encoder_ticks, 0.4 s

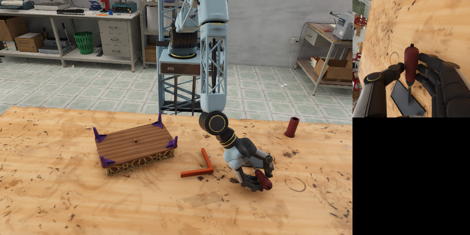R joints -14 51 -3 102 88 41 12, 755 329 56, 18 68 -71, 28 -72 -63, 28, tips 0 -28 176, 30 24 178, 0 24 178, -30 22 178. Torso joints 483. Camera 1359 60 702, -83 -6 -56, -8 100 2
1885,2627,2016,3213,3054,2515,2186,28,0,-28,176,30,24,178,0,24,178,-30,22,178,483

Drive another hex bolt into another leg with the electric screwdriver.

1886,2625,2019,3225,3062,2512,2174,14,0,-5,167,30,9,173,0,12,174,-30,13,175,483
